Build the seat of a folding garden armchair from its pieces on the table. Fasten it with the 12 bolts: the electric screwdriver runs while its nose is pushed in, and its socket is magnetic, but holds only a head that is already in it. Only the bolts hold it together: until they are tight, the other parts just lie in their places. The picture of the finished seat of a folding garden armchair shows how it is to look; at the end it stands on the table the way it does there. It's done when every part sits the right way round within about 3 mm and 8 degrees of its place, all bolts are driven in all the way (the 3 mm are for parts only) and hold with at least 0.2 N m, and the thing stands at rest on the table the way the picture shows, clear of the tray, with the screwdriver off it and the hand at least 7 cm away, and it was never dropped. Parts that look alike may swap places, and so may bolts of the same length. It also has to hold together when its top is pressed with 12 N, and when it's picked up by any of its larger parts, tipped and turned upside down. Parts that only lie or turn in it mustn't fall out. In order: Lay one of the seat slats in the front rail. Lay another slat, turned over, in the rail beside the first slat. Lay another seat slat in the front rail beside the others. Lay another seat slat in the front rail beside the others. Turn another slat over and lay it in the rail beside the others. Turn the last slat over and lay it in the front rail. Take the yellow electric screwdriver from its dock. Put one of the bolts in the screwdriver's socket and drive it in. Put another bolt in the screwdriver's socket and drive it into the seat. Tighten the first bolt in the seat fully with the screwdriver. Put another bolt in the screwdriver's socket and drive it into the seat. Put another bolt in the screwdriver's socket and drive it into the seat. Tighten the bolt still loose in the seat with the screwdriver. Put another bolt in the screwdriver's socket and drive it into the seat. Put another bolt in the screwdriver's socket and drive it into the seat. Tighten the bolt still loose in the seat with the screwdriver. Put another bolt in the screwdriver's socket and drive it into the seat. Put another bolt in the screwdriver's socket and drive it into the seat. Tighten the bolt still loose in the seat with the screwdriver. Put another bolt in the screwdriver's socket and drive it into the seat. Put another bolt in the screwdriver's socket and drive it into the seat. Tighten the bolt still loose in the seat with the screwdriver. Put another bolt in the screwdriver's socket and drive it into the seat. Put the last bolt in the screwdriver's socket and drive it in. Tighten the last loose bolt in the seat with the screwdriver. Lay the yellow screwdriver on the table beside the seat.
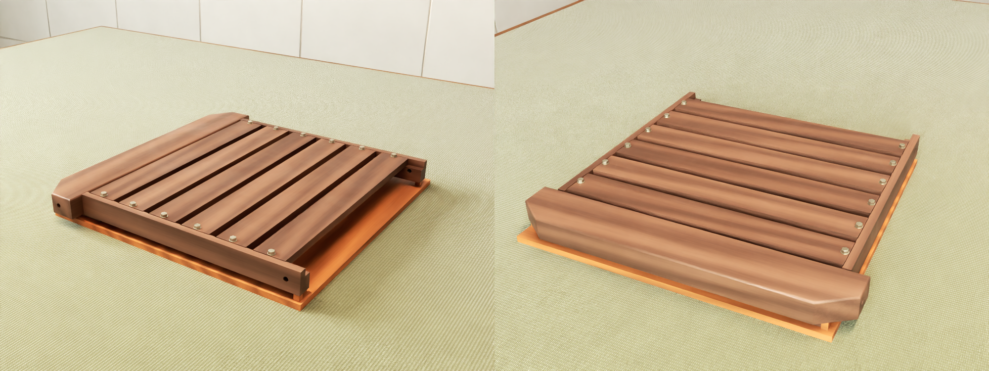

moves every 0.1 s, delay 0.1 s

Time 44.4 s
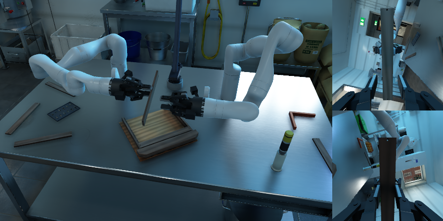C538 R484652476598500481496403475031e346660542 L496655460402500519505597525044e611602490

L479500505501500500500
L484500504
L489501502
L491500502
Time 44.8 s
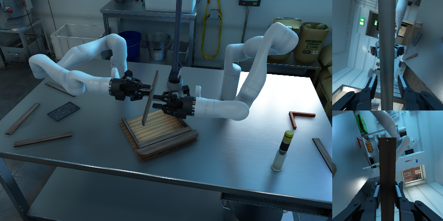C538 R484652476598500481496403475031e346660542 L488655462402500519505596526044e607602489

L495501501
L498500500
hold
L500500500
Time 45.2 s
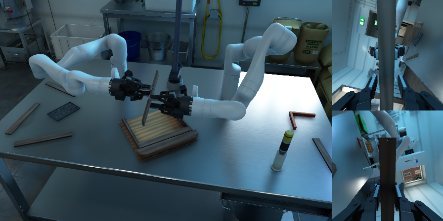C538 R484652476598500481496403475031e346660542 L487655462402500519505596526044e606602488

L500500500500500500482
hold
hold
hold
L500501500
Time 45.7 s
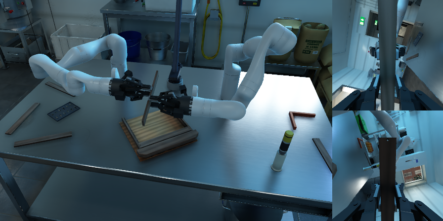C538 R484652476598501481496403475031e346660542 L487655462402500519505596526031e606602488

hold
L500501500500500500494
hold
L500501500500500500490
hold
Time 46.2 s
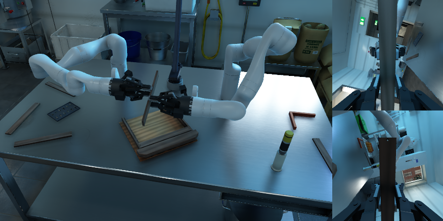C538 R484652476598501481496403475031e346660542 L487655462402500519505596526030e606602488

hold
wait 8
R500499500499500500518
hold
hold
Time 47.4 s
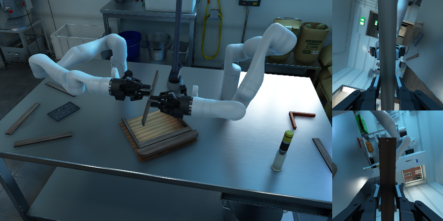C538 R484652476598501481496403475038e346659542 L487655462402500519505596526030e606603488

hold
hold
hold
hold
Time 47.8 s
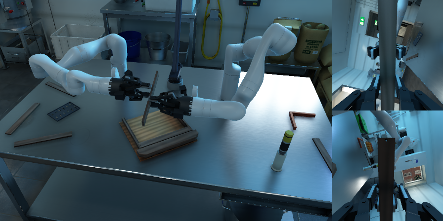C538 R484652476598501481496403476049e346660542 L487656462402500519505596526030e606603488

R499501501
R496501501
R492500502 L505500499499499499500
R489499502 L510500499
R486500503 L512503500496500496500
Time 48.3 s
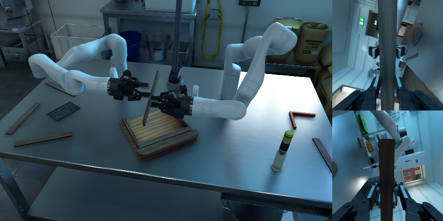C538 R481652477598501481496403476049e344660544 L489656462402501518505597525030e607601489

R483500503 L510508503493501493500
R477501503502500502500 L505511507489500491500
R470504504504500505500 L503516510488500489500
R461510505507500509500 L500516512487501487500
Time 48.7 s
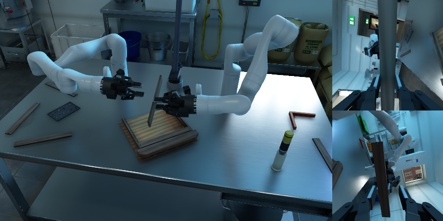C538 R471652478598504480499404473049e340657551 L492660465403515517517598512030e606594494

R456516507509500512496 L500515510487502487500
R454519506510501513500 L499515510487502487500
R456521504511501514500 L500516511487502487500
R457520503512502515500 L498513512487503487500
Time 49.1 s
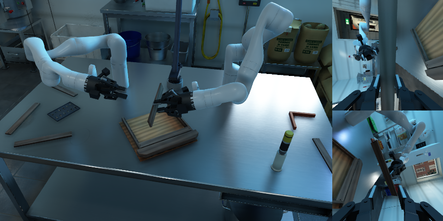C538 R453660480595524481515410459045e335642562 L491667469408536515535593493030e601585502

R458519504512502516500 L499513510487503486500
R461521504511503516500 L499513510488504486500
R463522503511503515500 L499513510488504487500
R464520502511504515500 L499513510488504487500
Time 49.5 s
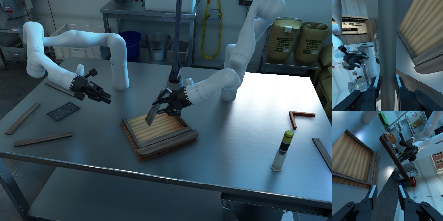C538 R436669482587547483531423445045e336626568 L491672473417555512551582475030e593576510

R463518501510504516500 L498512510488505486500
R462517502510504516500 L499512509489505486500
R462517503510505515500 L499512509489506486500
R463517502509506516500 L499512509489506486500
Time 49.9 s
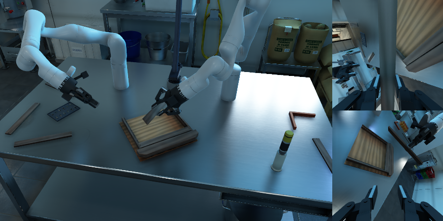C538 R420676483573566486541440432045e341613570 L490678478430571507562566458030e584571518

R463517501509506516500 L499511509490507486500
R463518502509506516500 L499511509490507485500
R462519503509506516500 L499512508490507485500
R463519504508507516500 L498513509491507486500
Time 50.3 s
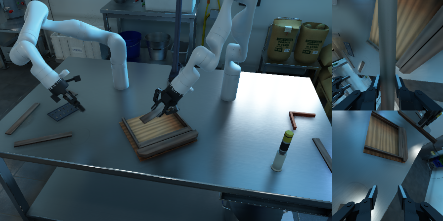C538 R404684484555583489546459421045e348603569 L490683481447585502569545443030e573567526

R462519504507507516500 L499514508491507486500
R461519504506507516500 L499513508491508485500
R459519503506508516500 L499513508492508485500
R458520502506508516500 L500514508493508485500
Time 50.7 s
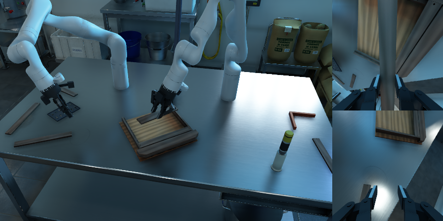C538 R387692486535594493544477413045e353597567 L489688485465593496568523431030e562567532

R458522502506508516500 L500515507493508485500
R457524503505508516500 L500515507493509484500
R457524504504508516500 L501517506494509484500
R461523504503507515500 L501519505495509484500
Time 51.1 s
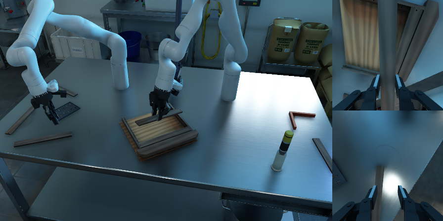C538 R368702487512599497536493407045e358595562 L489695487485598491561502421030e549570537

R468523503503506512500 L501520504495509484500
R478521501502504508500 L500521503496509484500
R488519501501502505500 L501523502496508484500
R496513500 L501524500497506488500
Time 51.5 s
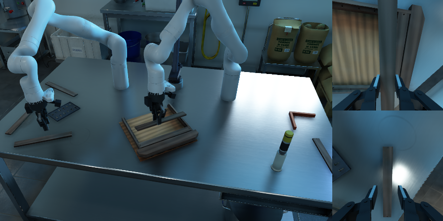C538 R358711488500600500531500405045e359596558 L490703488506599485549484414030e535578539

R500508500 L500525500498504492500
R499504500 L500524500499502496500
L500521501
L500514501
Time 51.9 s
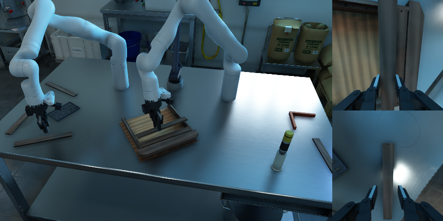C538 R357713488499600500531501405045e359597558 L489713488512598483545479413030e527584539

L500508501
L498503500
hold
hold
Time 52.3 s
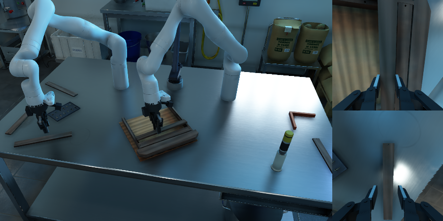C538 R358713488499600500531500405045e359597558 L489715488512598483545479413030e526585538

hold
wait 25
R500501501 L501500500
R501503501 L501501501500501500500
R501506500 L501502501
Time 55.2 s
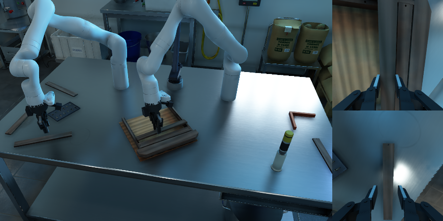C538 R358714488499600500531500405045e359597558 L489715488512598483544479413030e526585538

R501511499 L501503501
R501515499 L501503501
R501518499499501500500 L501503501
R501518499
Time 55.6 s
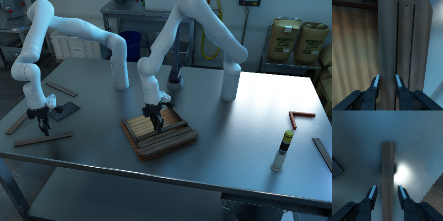C538 R358719488499600500530500405045e358600556 L490716489512598483544479413030e526585538

R501517499 L499501499
R501512499
R500509500 L499501499
R500506500 L499501500
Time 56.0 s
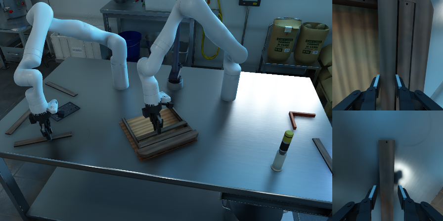C538 R358725487499600499530500405045e357602554 L489717488512598483544479413030e525586538

R500504500 L499501500
hold
L499500500500500501500
R500500500500500500482 L500501501
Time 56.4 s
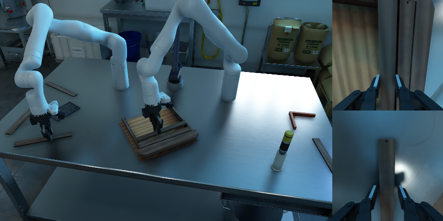C538 R358726487499600499530500405045e357603554 L489717489512598483544479413030e525586538

L500501500499500501500
L500501500499501501500
hold
L501500500
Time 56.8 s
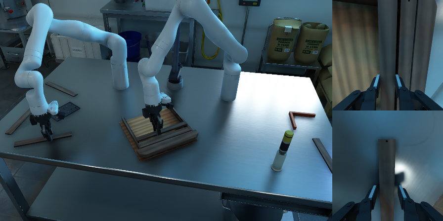C538 R358726487499600499530500405045e357603554 L489718489510598482544479412030e526585538

hold
R500500500500500500461 L501501500
hold
L501502500500500500500
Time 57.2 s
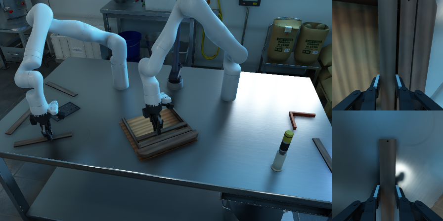C538 R358726487499600499530500405031e357603554 L489718489510598482544479413030e526585538

hold
hold
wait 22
L500500501500500499514
R500498500 L500500501500500499508
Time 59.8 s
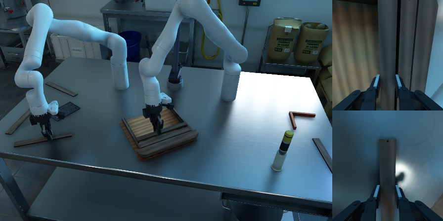C538 R358726487499600499530500405031e357603554 L489718488509598482544479413030e526585538

R500494500
R499488500 L499499499
R500481500
R505473501 L500498500
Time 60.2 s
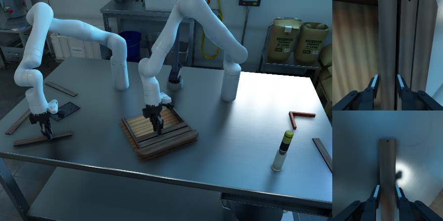C538 R358723487499600499530500405031e358601555 L489718489510598482544479413039e525585538

R515468501 L500495500
R529471504499499500500 L498492501
R541480506499498499500 L498490502
R549487506498498499500e517480505 L499487502
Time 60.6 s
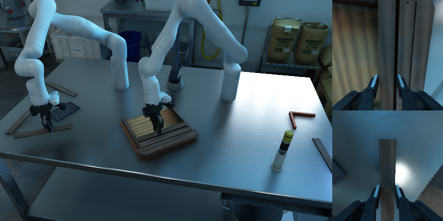C538 R367711489499600498531499405031e364591559 L489716489510598482544479413038e526584539

R552491506498498499500 L500480501500499501500
R552492506498498499500 L501472501500498501500
R551492505498498499500 L505464500500497501500
R551493507498498499500 L514457499501496501500e523479511
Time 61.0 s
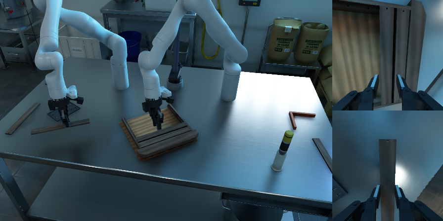C538 R388707491501600495533496406031e372583559 L489706490509598482545479413038e532578542

R552494508498498499500 L524456497501495501500
R552495507498498499500 L533461496501494501500
R552497506498498499500 L539470494501494501500
R551498506497498499500 L544477490501493501500
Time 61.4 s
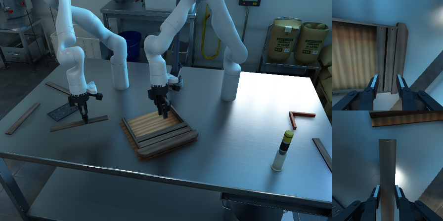C538 R410705494501600493536493407031e383577557 L500689489509598483552481417038e545568546

R552497505497498499500 L546482489501493502506
R551496505498498499500 L548487488501493502500
R550496505498498499500 L549490489501493501500
R550498505497498499500e525495492 L548494490501493501500
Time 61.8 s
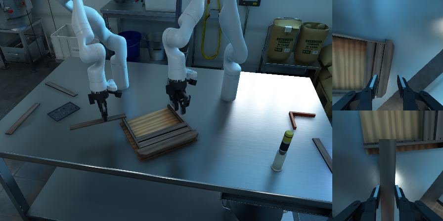C538 R432704496503599489538489408031e395574554 L520682484508599485561483422044e559562547

R551500505497498499500 L549495489501493501500
R552501506498498499500 L551497488501492501500
R554500506497498499500 L551498488501492502500
R553499505497498500500 L550499488501492502500
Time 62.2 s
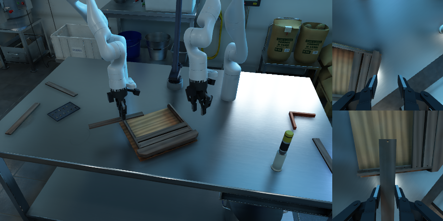C538 R454704499504599486540485410031e408572550 L541680479507599487569486429044e568559548

R552498505498498500500 L550499489501492502500
R553498506498498499500 L549499489501492501500
R553501507498498499500 L550500488501492501500
R552504505497498499500 L551501487501492501500
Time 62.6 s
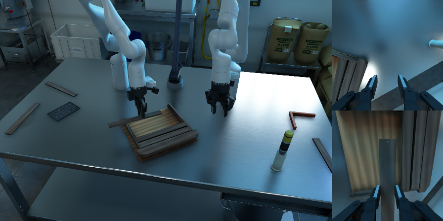C538 R476703501505598483543482411031e423572546 L562680475506599489577489438044e576558546

R546507502 L554501487501492501500
R537514504498499500500 L552500488501492502500
R524519504 L552498488501491502500e510502489
R512519503499499499500 L550497487501491501500
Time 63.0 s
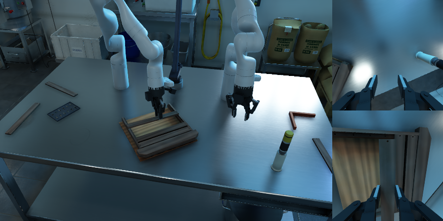C538 R494708503505598480544480413031e437576541 L584680469505600491585491447044e581559542

R503516501 L549498487501492501500
R500511501 L551499487501492501500
R500506501 L551501488501492501500
L550502489501492501500
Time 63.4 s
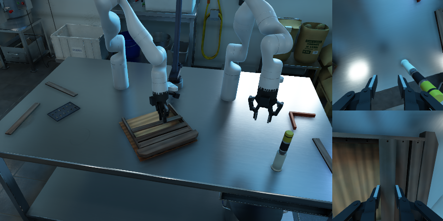C538 R496714503506598480544479413031e440578539 L606679464504600494590494458044e587562534

L550502489501492501500
L549502489501492501500
L549502489501492501500
L550504489501492501500
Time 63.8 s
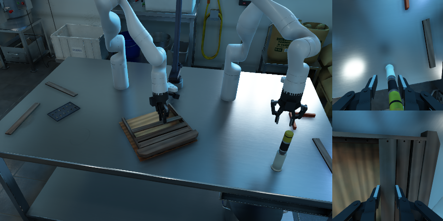C538 R496714503506598480545479413031e440578539 L626680459503600496595496468044e595566525

L551505490501493501500
L550506490500493501500
L549507490500493501500
L548511490501493501500
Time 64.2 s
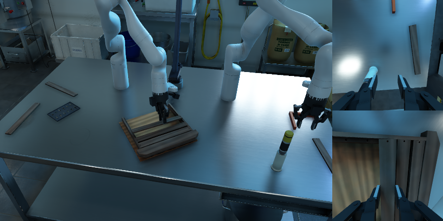C538 R496714503506598480545479413031e440578539 L648682455502600497598497479044e606574516

L547516489501493501500e527527474
L545522489501493500500
L541528489501494500500
L536534491500494501500
